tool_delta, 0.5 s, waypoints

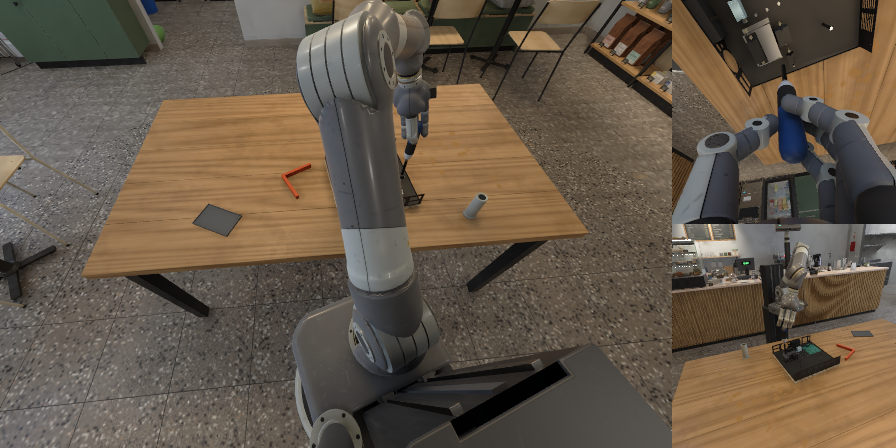R 247 527 681, 31 95 2, 20 -8 98, 25, tips 0 -17 175, 30 5 173, 0 31 180, -30 5 173. Base. Head -22 57. Camera 781, 0 84 55, 100 0 0

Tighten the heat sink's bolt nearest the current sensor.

R505496507500500499485t500519492i500500500m500467488r500500501 B500500500 E500500
